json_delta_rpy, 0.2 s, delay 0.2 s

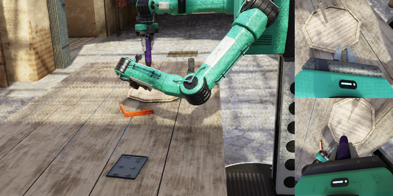R 575 -51 252, -1 5 -100, -71 -70 -3, 33. L 561 91 86, -34 -68 -65, -85 52 -9, 16. Base. Camera 268 1773 589, 17 -94 -31, -99 -16 -5

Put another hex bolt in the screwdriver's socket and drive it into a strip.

{"right": {"position": {"x": 30.1, "y": -28.1, "z": -6.7}, "rotation": {"roll": 3.1, "pitch": 0.2, "yaw": 0.0}, "grip": 0.21}, "left": {"position": {"x": 0.0, "y": 44.5, "z": -0.5}, "rotation": {"roll": 2.6, "pitch": -4.3, "yaw": -3.5}, "grip": 0.09}}
